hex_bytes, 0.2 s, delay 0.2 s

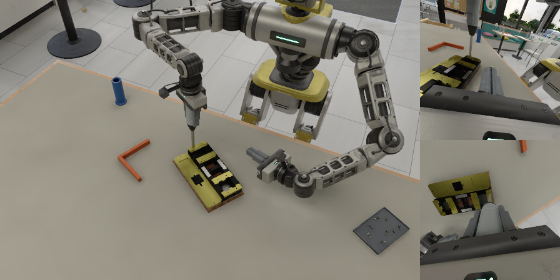R -58 857 886, 0 100 0, -55 0 83, 38. L 134 930 805, -68 12 72, 73 0 69, 2. Base. Camera 1799, 0 74 68, 100 0 0

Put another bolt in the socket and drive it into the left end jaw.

7F77F4763800800800BFA800800800800800800FF2800800800
